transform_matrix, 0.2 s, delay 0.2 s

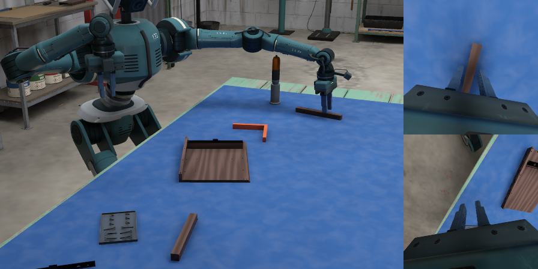R 374 -329 257, 0 1 -100, 35 94 1, 22. L 571 565 38, 9 5 -99, 22 -98 -3, 34. Base. Camera 1747 -1204 747, -68 63 -37, 68 73 -1
right matrix: -0.939 0.345 -0.005 0.374 0.345 0.939 0.008 -0.329 0.007 0.006 -1.000 0.257; gripper: 0.022
left matrix: 0.972 0.220 0.088 0.571 0.216 -0.975 0.053 0.565 0.097 -0.033 -0.995 0.038; gripper: 0.034
base: 0.000 0.000 0.000

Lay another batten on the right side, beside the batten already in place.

left matrix: 0.972 0.219 0.087 0.572 0.215 -0.975 0.053 0.565 0.096 -0.033 -0.995 0.022
